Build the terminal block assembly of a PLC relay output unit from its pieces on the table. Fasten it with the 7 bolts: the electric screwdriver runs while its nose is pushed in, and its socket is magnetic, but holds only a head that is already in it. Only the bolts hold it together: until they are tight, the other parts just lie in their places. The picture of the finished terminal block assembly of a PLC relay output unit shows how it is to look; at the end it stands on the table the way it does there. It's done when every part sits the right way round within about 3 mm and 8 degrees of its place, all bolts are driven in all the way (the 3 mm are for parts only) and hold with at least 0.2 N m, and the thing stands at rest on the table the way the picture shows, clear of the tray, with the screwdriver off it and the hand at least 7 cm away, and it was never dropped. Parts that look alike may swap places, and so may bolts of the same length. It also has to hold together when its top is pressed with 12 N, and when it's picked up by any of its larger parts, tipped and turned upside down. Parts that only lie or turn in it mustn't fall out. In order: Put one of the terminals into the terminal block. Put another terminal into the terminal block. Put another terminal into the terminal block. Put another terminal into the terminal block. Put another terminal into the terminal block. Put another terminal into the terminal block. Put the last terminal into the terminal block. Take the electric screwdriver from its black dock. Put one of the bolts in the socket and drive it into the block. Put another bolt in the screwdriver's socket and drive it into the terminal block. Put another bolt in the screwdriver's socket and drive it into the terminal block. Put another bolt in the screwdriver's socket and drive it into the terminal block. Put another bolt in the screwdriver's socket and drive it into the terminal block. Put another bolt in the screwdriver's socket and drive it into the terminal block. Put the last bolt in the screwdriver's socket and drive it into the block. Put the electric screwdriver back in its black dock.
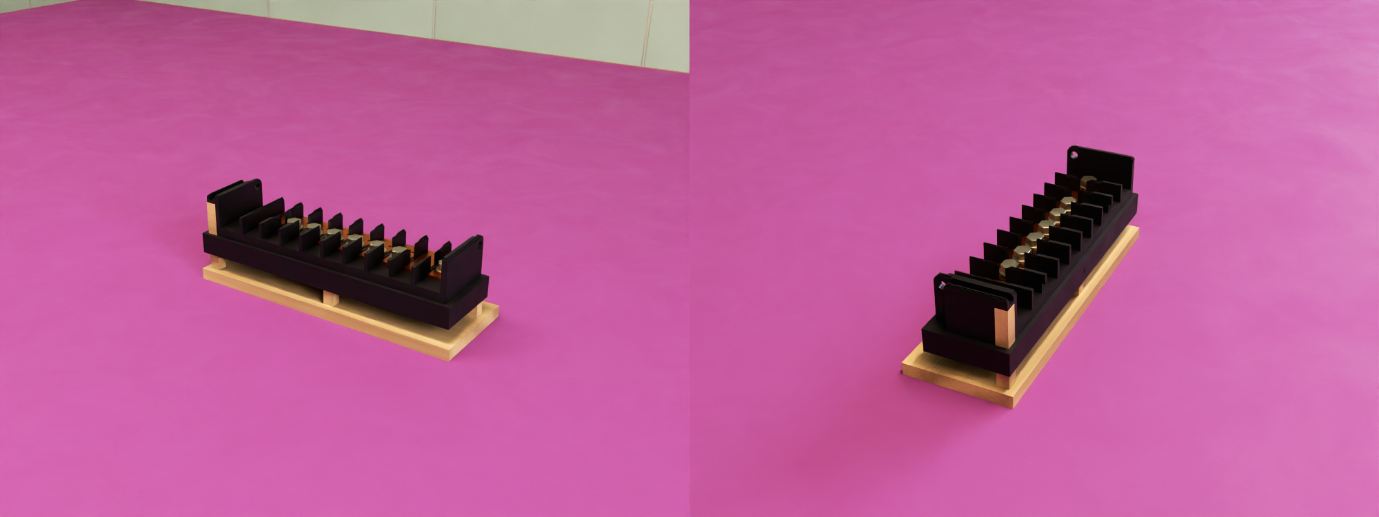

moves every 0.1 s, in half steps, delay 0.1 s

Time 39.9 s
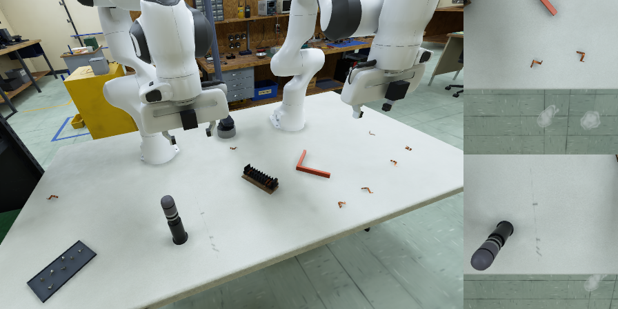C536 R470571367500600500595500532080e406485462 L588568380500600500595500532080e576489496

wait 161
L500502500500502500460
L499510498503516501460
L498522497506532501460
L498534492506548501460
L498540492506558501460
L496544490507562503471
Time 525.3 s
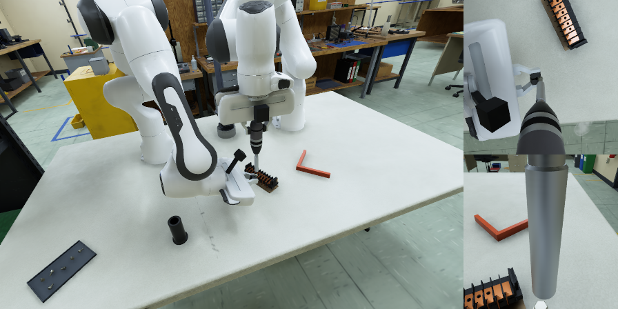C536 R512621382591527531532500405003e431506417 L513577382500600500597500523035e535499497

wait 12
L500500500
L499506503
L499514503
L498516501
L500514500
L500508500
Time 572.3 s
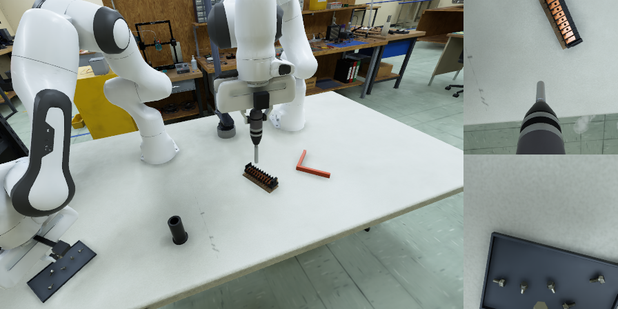C536 R381631330519598507476511404003e406505410 L513569382500600500597500523035e542495497

R604472539507486472500
R601476539505486471500
R601476539504488472500
R602480540504488472500
R601482541504486472500
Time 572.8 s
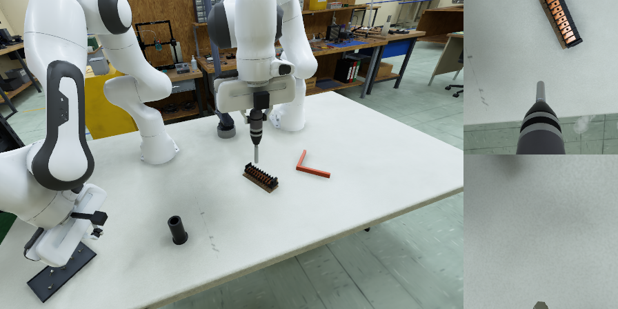C536 R406625340539591513489519402003e407498420 L513569382500600500597500523035e542495497

R601484541503488470500
R602482540503488470500
R603486542501488471500
R603486542501488471500
R603490542500490469500
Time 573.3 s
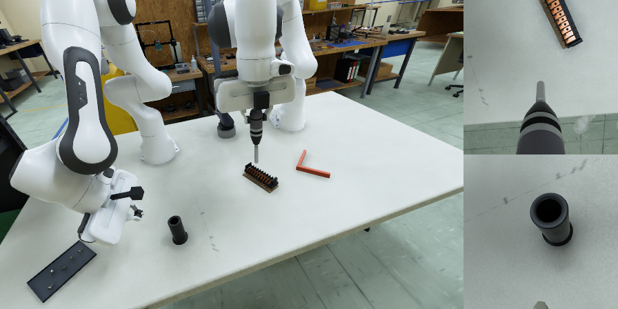C536 R433621351558579520506520402003e409495424 L513569382500600500597500523035e542495497

R605490541500490469500
R603494542500490469500
R603494542498492471500
R601498541497492469500 L500502500
R601500541497492469500 L500508500
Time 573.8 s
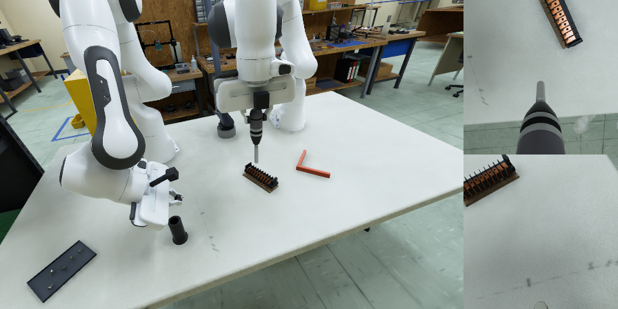C536 R460618362575561525520516403003e413496425 L513569382500600500597500523035e542495497

R603504542498492471500 L500512500
R605506541498494471500 L500512500
R604510539497494469500 L500510500
R600512540497496469500 L500510500
R596512537497496472500e539528476 L500512500
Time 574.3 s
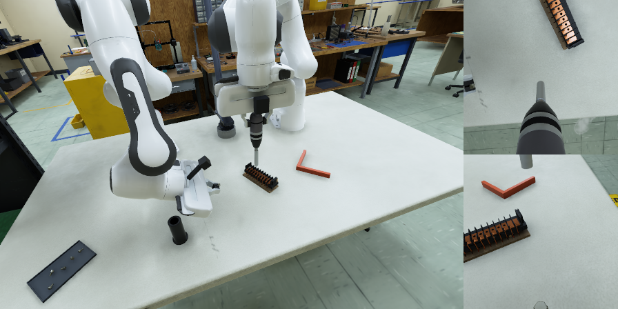C536 R488620372587539530530506405003e420501419 L513572382500600500597500523035e541496496

R586512534498498478500 L500512500
R574508529499500487500 L500512500
R564500524498500492500 L500512500
R554496519 L500512500
R543498516 L497510499
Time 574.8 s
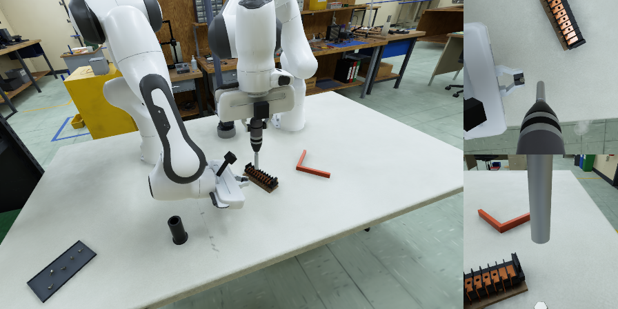C536 R509621381591527531532499405003e428505416 L513577382500600500597500523035e540497496

R524500509
L500500500
hold
hold
hold
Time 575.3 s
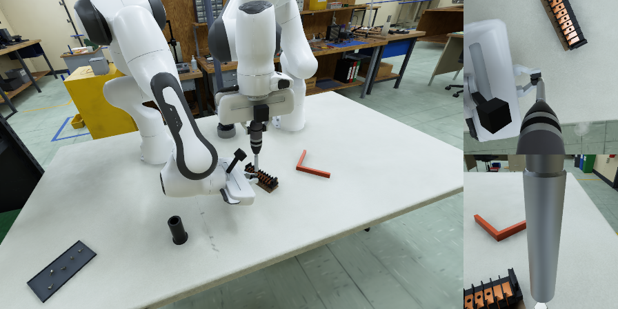C536 R512621382591527531532499405003e429505417 L513577382500600500597500523035e539497496

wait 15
L500500500
L498506501
L498514501
L498516501
R500498500 L500512500
L500506500
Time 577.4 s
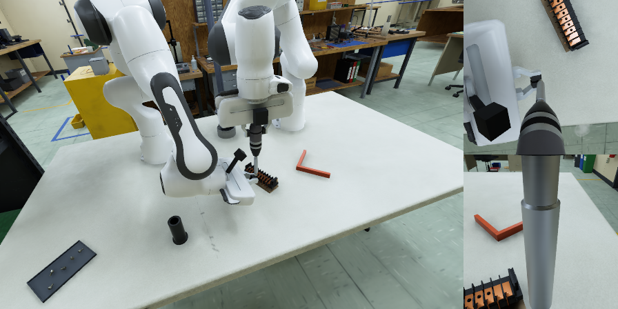C536 R512621382591527531532499405003e429505417 L512580382500600500597500523035e538498495

L502504499
hold
hold
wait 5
L500500500500504500500
L500500500500510500500
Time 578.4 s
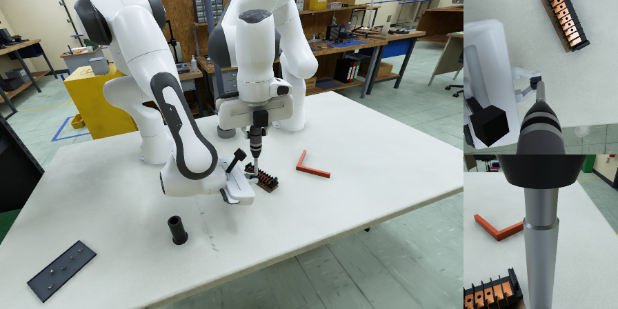C536 R512621382591527530532499405003e429505417 L512581382500600500597500523035e538498495

L500500500500516500500
L501500502500522500500
L501500502500528500500
L499502503500530500500
R500500500502500499500 L498502501500532500500e511496495
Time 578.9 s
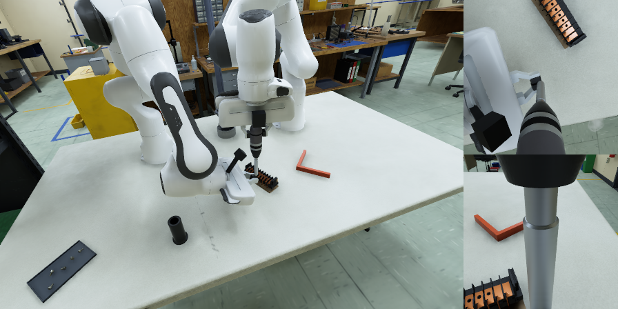C536 R512621382591527531532499405003e429505417 L513581382500600500600500503035e539497495

L497500499500534500500
L499500498500538500500
L500498500500540500500
L502500499500540500500
L502500499501542502500
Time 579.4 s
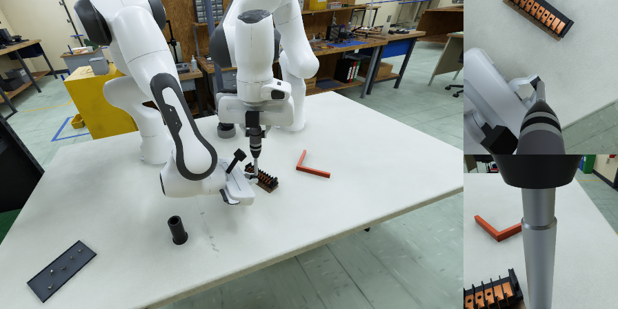C536 R512621382591527531532500405003e429506417 L512581382501600499595499468035e541496494

L502500499500546500500
L500498500500548500500e514496496
L498498501500548500500
L500496500501548502500
L500496500500548500500
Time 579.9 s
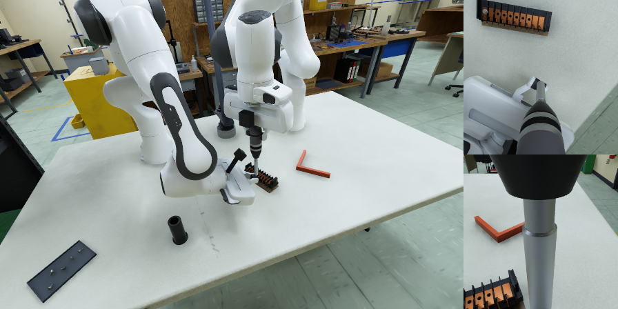C536 R512621382591526531532500405002e429505417 L512582382500600500572500430035e543496493

L500496500500548500500
L500496500500534500500
L502498499501504502500
L500498500500490500500
L500500500500500500500
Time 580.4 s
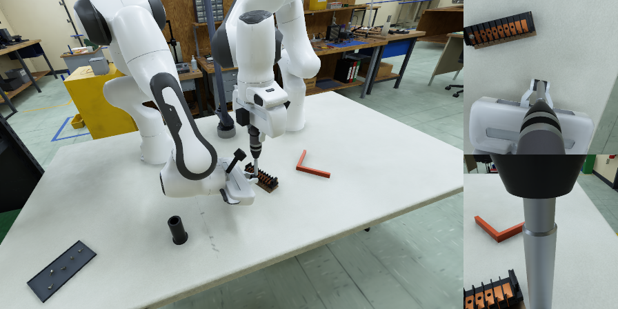C536 R512621382591526531532500405002e429506417 L513582382500600500553500415035e544496493

L500500500500510500500
L500500500501502502500
L500498500500494500500
L500498500500494500500
hold
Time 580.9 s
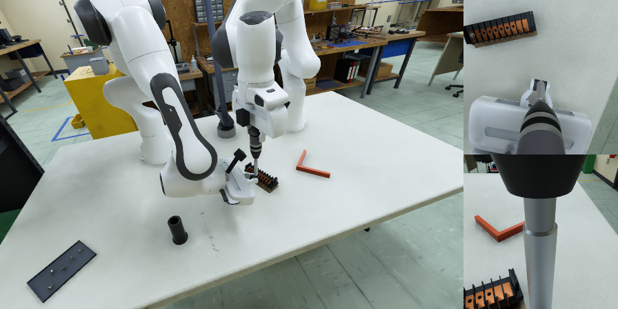C536 R512621382591526531532500405002e429506417 L512582382500600500552500414035e544496493

hold
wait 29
R500500500500500500515
R500500500500500500511
hold
hold
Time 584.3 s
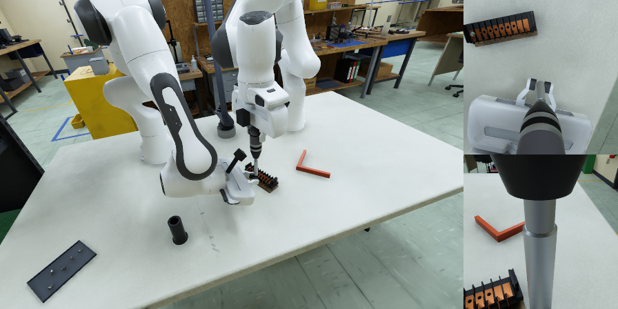C536 R512621382591526531532500405014e429506417 L513582382500600500552500414035e544496493

R496500498
R488498496
R481496493
R481494493
R487496494 L500502512500492500500
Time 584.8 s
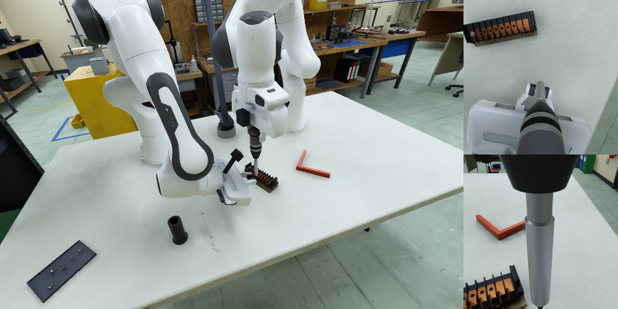C536 R509620381591526531532500405013e428505417 L513582382500600500552500415035e544496493

L501510532500476500500e523486514
L500520554500460500500
L501526570500450500500
R492500502498496501487 L502530579502444499500
R479498508498490504500 L502532583503440501500
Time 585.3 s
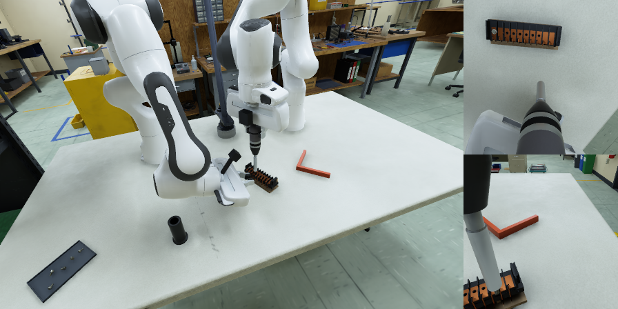C536 R508620381591527532533500406013e427505417 L513588397500600499580499440035e553490500

R486506527496476505500 L501532582503442501500
R514520562495456508500 L502528579500444500500
R541534590495442510500 L501524567500452500500
R550536596495440510500 L500516549501464502500e540496508
R545536588495444508500 L500510531503478501500
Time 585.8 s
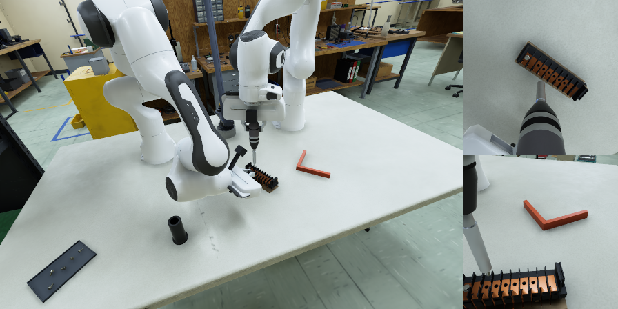C536 R513626397570535563567499426000e434508416 L513595415500600499599500484035e570487503

R536536574496452505500
R524536551498466504500
R513538525
R503532505500498500500
R500516500500500500500 L500498500500498500500
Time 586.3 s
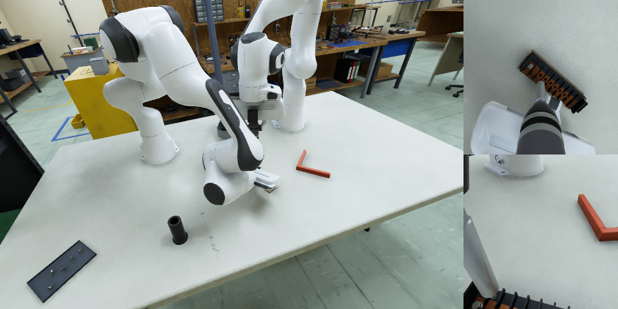C536 R518636409550537578584501445000e442516413 L513596417500600500599500488035e571487504

hold
R500498500
hold
hold
hold
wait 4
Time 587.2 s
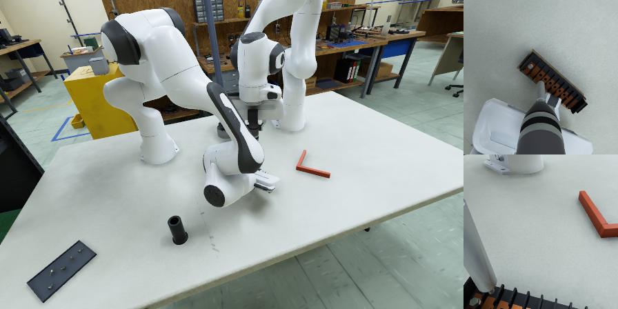C536 R518636408550538578584500445000e442517413 L513596417500600500599500489035e571487504

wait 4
R500506500 L502504499
R500512500499500498500 L502510499
R501514502 L500514500
R500510500 L498514501
R500510500 L500514500
R500508500 L500512500
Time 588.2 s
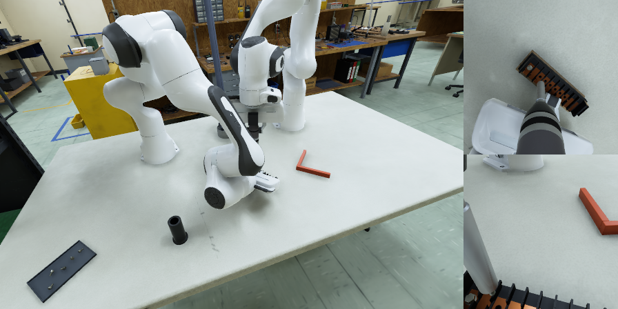C536 R518638408551538578584499445000e443519412 L514599417500600500599500489035e567487503

R500506500 L500508500
hold
hold
hold
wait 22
L499504498
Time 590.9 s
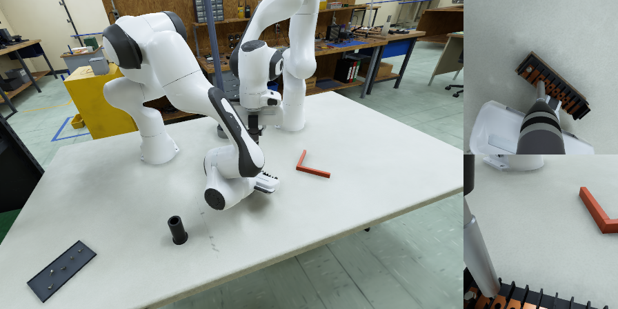C536 R518639408551537578584499446000e443519411 L513601417500600500599500489035e566487503

L499510498
L499514498
L500512500
L498508501
L500504500
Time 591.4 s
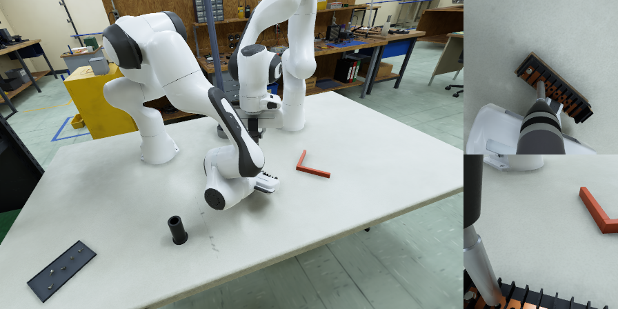C536 R518639408551537578584499446000e443519411 L513604417500600500599500489035e562488502

L500504500
L500504500
L500504500
L500502500
hold
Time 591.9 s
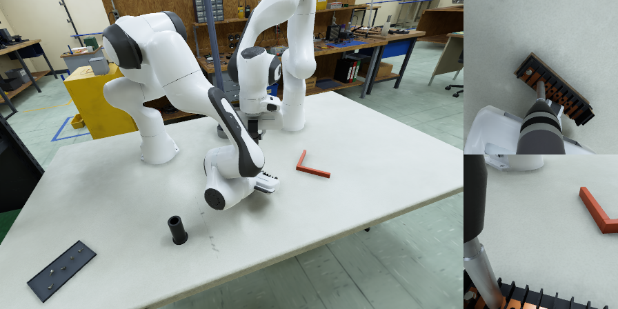C536 R518639408551537578584499446000e443519411 L513605417500600500599500489035e561488502

L501500502
L500500500
L498500501
L497500499
L501500497
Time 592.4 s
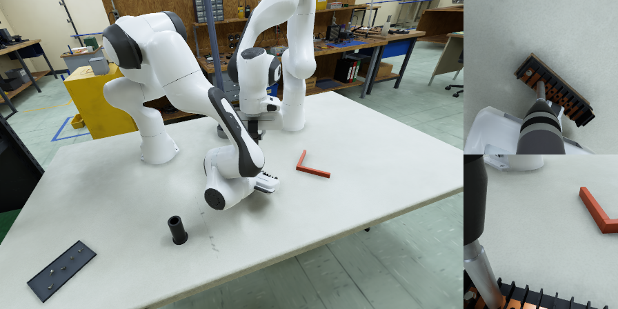C536 R518639408551537578584499446000e443519411 L513606417500600500599500489035e560488502

L502500499
hold
hold
hold
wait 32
L498502501
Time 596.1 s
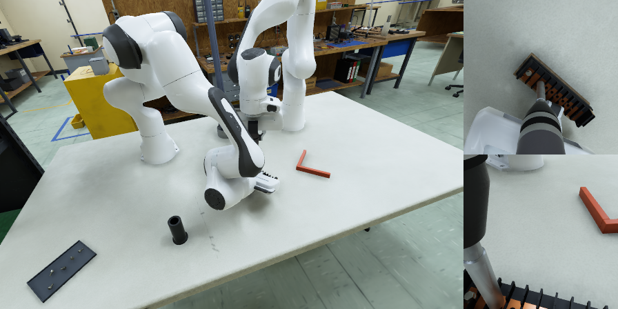C536 R518639408551537578584499446000e443519411 L513606417500600500599500489035e560488502

hold
L500504500
hold
L500506500
L500508500
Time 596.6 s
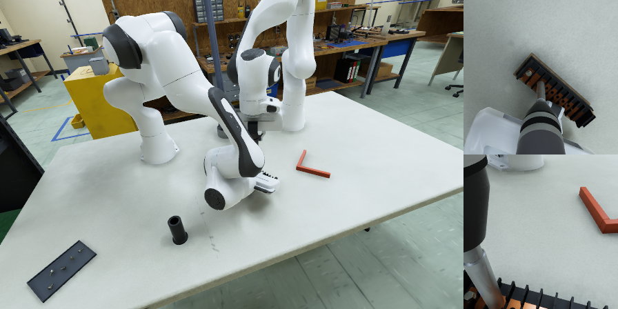C536 R518639408551537578584499446000e443519411 L513606417500600500599500489035e559489502

hold
L500506500
hold
L501506502
hold
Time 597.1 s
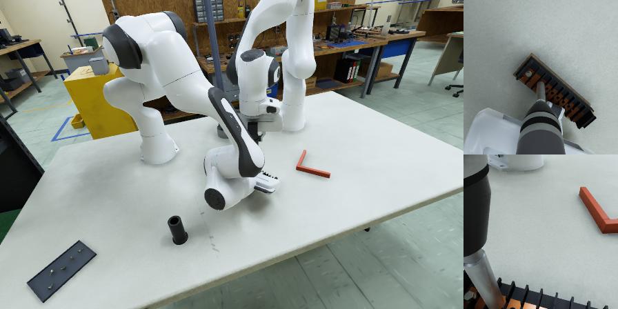C536 R518639408551537578584499446000e443519411 L513607417500600500599500489035e559489502

hold
L500506500
hold
hold
L501506502
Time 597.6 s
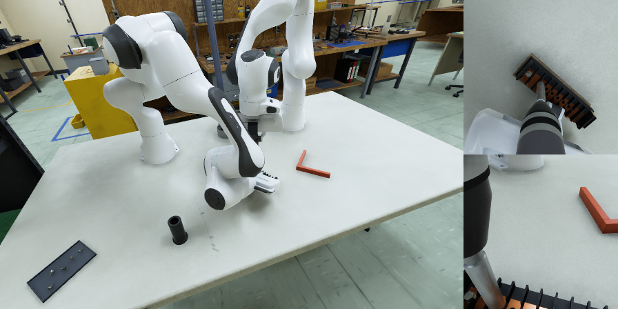C536 R518639408551537578584499446000e443519411 L513607417500600500599500489035e558489502

hold
L500506500
L500506500
hold
L501506502
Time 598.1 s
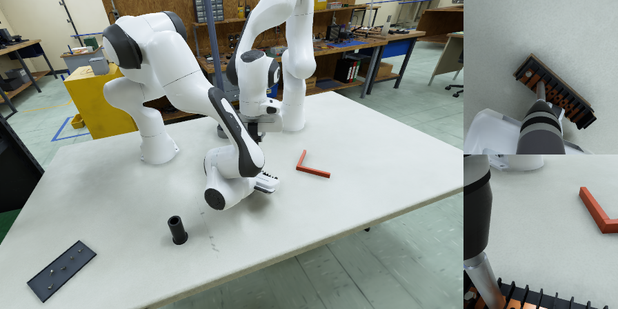C536 R518639408551537578584499446000e443519411 L513607417500600500599500489035e558489502

hold
L501508502
hold
hold
hold
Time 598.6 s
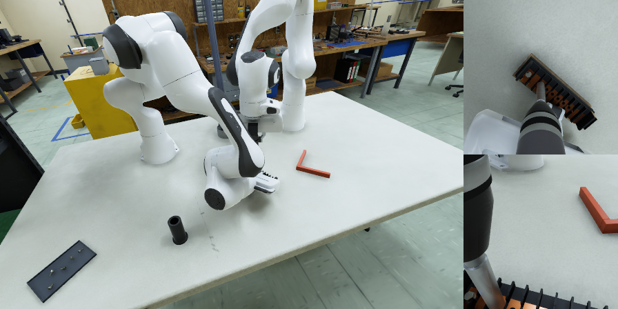C536 R518639408551537578584499446000e443519411 L513608417500600500599500489035e558489502

hold
L500506500
hold
hold
hold
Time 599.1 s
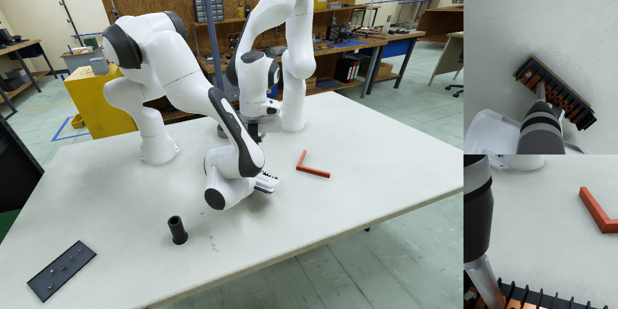C536 R518639408551537578584499446000e443519411 L513608417500600500599500489035e557489502

hold
hold
hold
hold
hold
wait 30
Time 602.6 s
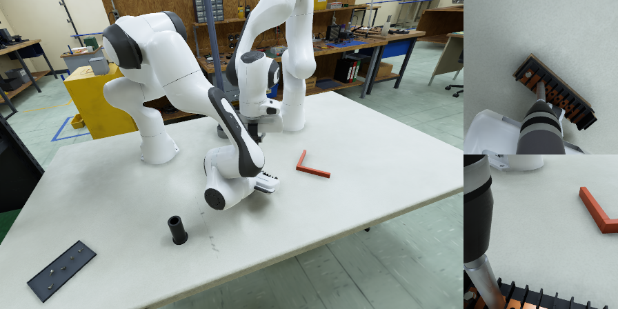C536 R518639408551537578584499446000e443519411 L513608417500600500599500489035e557489502

hold
hold
L501506502
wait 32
L500502500
L501496502
L501490502
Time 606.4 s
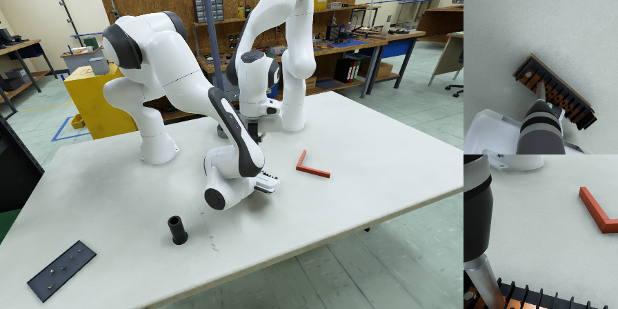C536 R518639408551537578584499446000e443519411 L513607417500600500599500489035e558489502

L501488502
L500482500
L500480500
R498496501 L499480498
R500476500 L499478498
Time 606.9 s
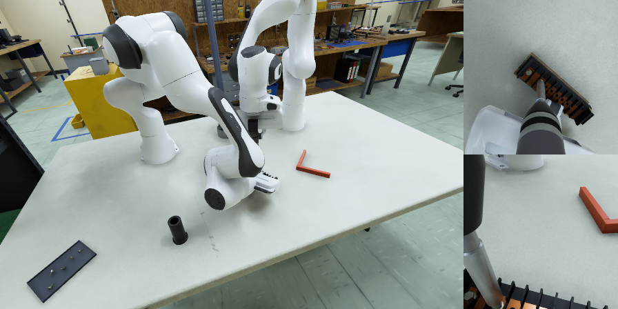C536 R518638408551537578584500445000e443518412 L513603417500600500599500489035e563488503

R491460494497500502514 L500478500
R473458484489498502510 L499474498
R449468470483496503500 L499470498502500503500
R428478460475494506500 L499464494505498509500
R413484450469494507500 L499466491507498515500
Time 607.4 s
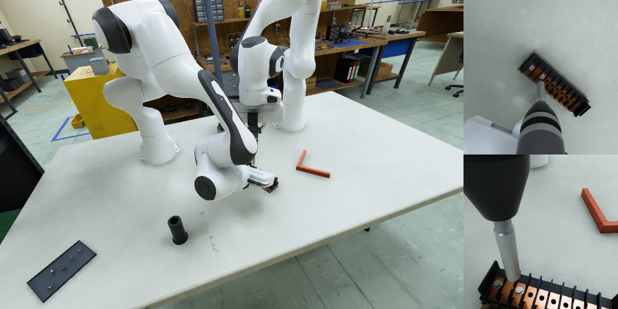C536 R506629401547550572585494448010e436508418 L513595416496600502599504489035e570487503

R409484448466492507500 L497470488509496518500
R408486446468492508500 L499472487511496521500
R406492447466490509500 L498474485511496521500e500500500
R405496448467490511500 L498476485513494520500
R406496447469488510500 L497476483513494520500
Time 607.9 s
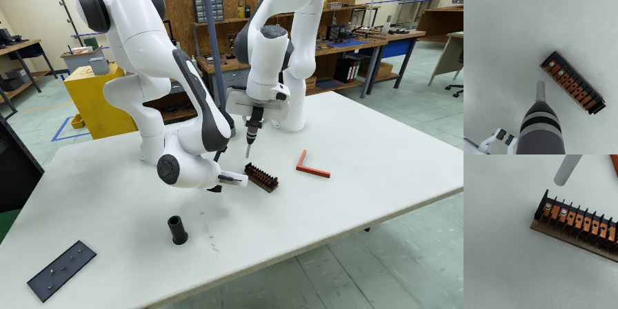C536 R484627389539571558589486456010e426498426 L512589413479597511597522494035e572487503

R406498447467488511500 L499472479513494520500
R405500448468488513500 L499472475512492519500
R406500447468488513500 L497470472512492516500
R406502447468488513500 L498470471510492513500
R406504447469488514500 L499470468508492509500
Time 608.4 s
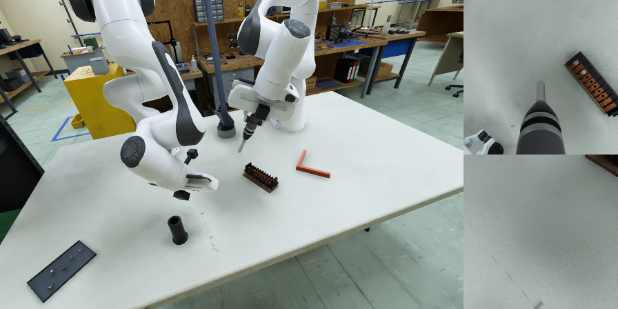C536 R459626375527588538594484471010e418493431 L512582406462591519593538504035e566488501

R406506447469486514500 L499472468507492507500
R407506445469486514500 L499472468507492503500
R407508445472488515500 L501474467504492500500
R407510445473488517500 L501474467502492496500
R405512446474488516500 L501476467500492493500
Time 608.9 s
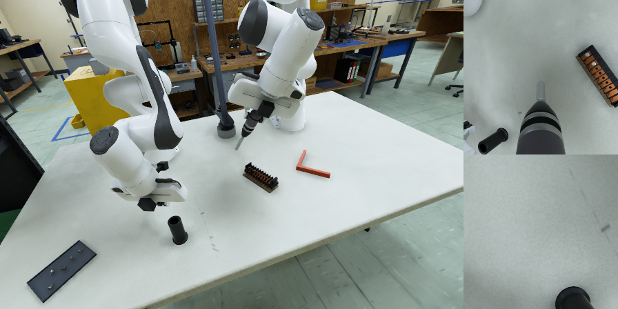C536 R431628359510599514599492487010e414493431 L512574397460589520591538513035e554490499

R405512446477490512500 L500476465498490489500
R405514446481492512500 L500480465497490483500
R405514446485494509500 L502484468495492480500
R406516447486494508500 L500488474492494479500e477508498
R406518447490496506500 L501490476489494479500
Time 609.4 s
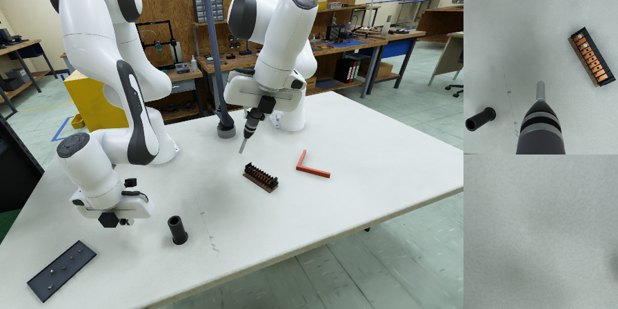C536 R409631347502600501600498494010e411496424 L512571389472595514595525519035e546493497

R407520449493498504500 L501494478489494479500
R406520450 L501496483492496479500
R409522451e485532453 L504496483492496479500
R410524450 L501494486491496482500
R410528450 L500496488493498485500
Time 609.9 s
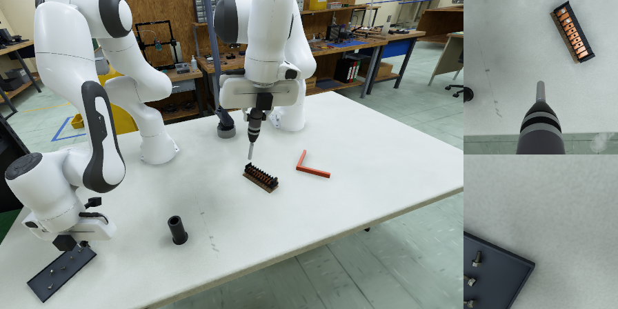C536 R382637332500600499600500495010e406504412 L512569384492600504597507522035e539496498

R411528451 L502496492494498487500
R418532454 L500498493495498489500
R428528460 L500498496495498491500
R444522471 L501500494497500495500
R467512480498500501500 L501498497498500497500
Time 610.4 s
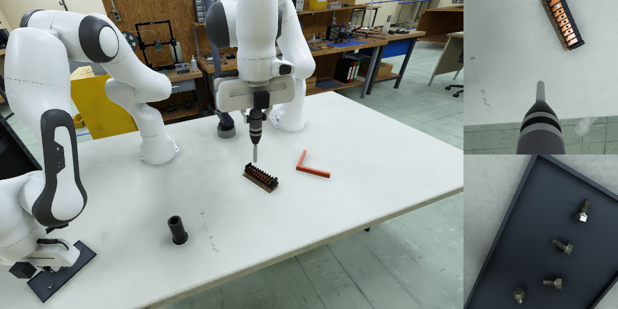C536 R364644322500600499600500495010e398514401 L512569382499600500597501523035e536497499

R486506492
L500498500
hold
hold
hold
hold
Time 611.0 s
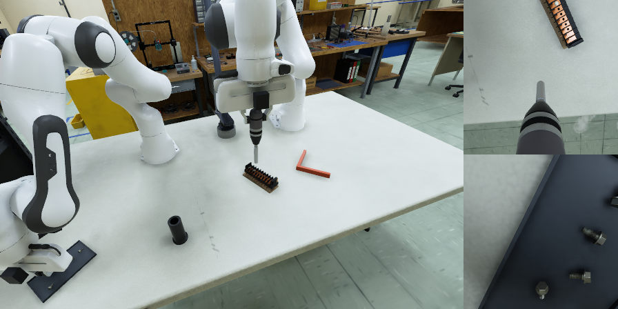C536 R362645321500600498600500495010e397515400 L512569382500600500597500523035e536498499

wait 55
R502502499500500500503
R502508499500502500500
R501514497
R501516497500502500496
R499512498
R500510500
